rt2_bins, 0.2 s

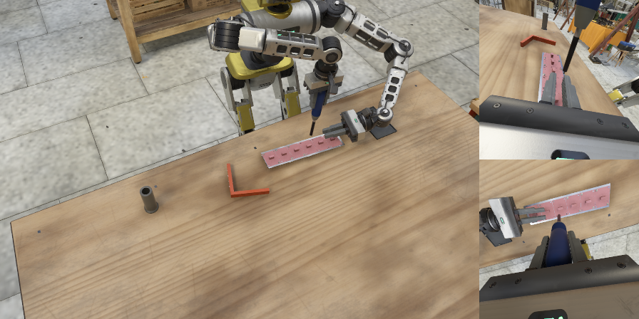R 410 -7 984, 0 0 -100, 0 -100 0, 32. L 433 45 834, -14 -97 -20, -99 14 1, 12. Base. Camera 1167 -568 1876, -56 21 -80, 35 94 0

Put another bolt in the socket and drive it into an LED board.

0 122 115 115 128 128 128 255 125 108 120 164 123 134 220 128 128 128
